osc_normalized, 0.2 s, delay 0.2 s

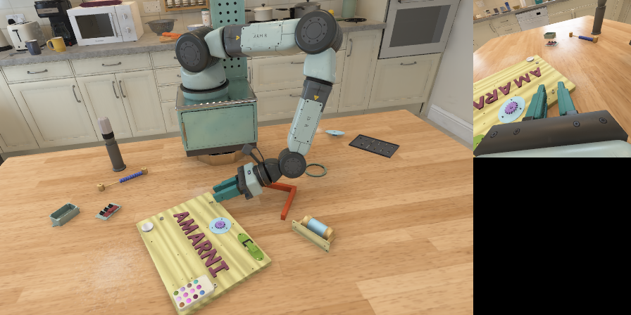R 302 -31 47, -6 -93 -37, -100 7 0, 24. Camera 945 -31 575, -84 8 -54, 13 99 -7

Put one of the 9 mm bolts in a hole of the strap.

[0.001, -0.009, -0.013, 0.000, 0.000, 0.007, 0.64]
